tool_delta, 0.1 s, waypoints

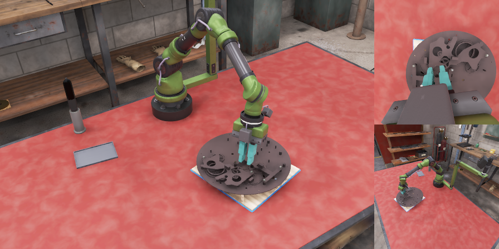R 135 813 917, -11 98 -17, -85 0 52, 17. Camera 917, -4 59 81, 100 6 0

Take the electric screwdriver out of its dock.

R526536470500500500535
